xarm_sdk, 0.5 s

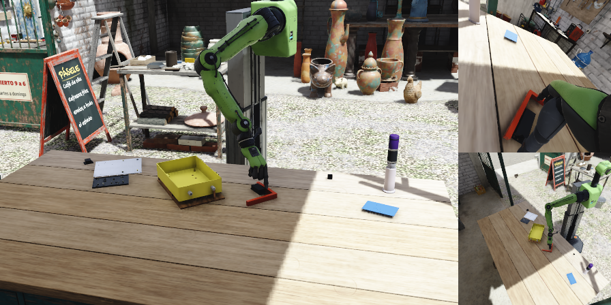R 212 -532 810, -4 5 -100, 85 -52 -6, 71, tips 15 -12 123, 15 105 124, 6 43 76, -10 40 66. Base. Camera 959 -2041 1590, -47 81 -37, 87 49 -3
arm.set_servo_cartesian([212.2, -531.8, 809.9, -176.4, -1.0, 58.4])
arm.set_gripper_position(627)
arm.move_thumb(15.0, -12.0, 123.0)
arm.move_index(15.3, 104.9, 124.0)
arm.move_middle(5.8, 42.8, 76.3)
arm.move_ring(-10.0, 39.9, 65.9)
base.move(0.0, 0.0, 0.0)

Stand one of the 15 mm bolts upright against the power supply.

arm.set_servo_cartesian([211.9, -532.0, 820.5, -175.2, -0.8, 58.4])
arm.set_gripper_position(634)
arm.move_thumb(15.0, -12.4, 123.3)
arm.move_index(15.4, 105.1, 123.8)
arm.move_middle(5.8, 43.3, 74.6)
arm.move_ring(-10.0, 39.9, 66.1)
